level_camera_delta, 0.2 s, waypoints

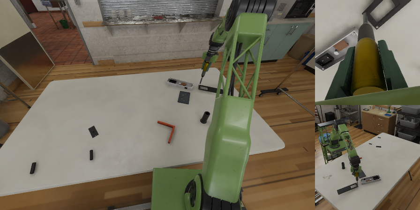R 408 563 916, -10 99 -9, 73 2 -68, 35. Base. Head 2 48. Camera 747, 0 74 67, 100 0 0

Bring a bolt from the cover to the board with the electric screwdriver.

R498508497500500500490 B500500500
